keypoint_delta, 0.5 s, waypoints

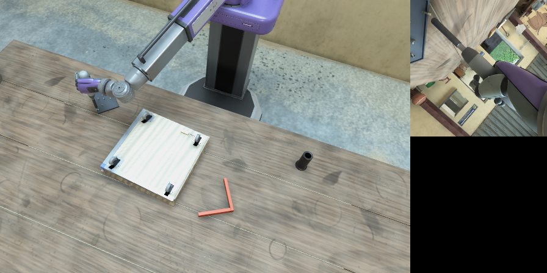R -445 937 869, -49 4 87, -86 17 -49, 0, tips 35 64 102, 19 32 74, 6 29 74, -8 26 69, -19 27 71. Base. Camera 1107, 5 85 53, 100 -5 0

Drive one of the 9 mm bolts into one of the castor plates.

R493496487497498499491500493t499501499i500500499m500500501r499503483l502499477
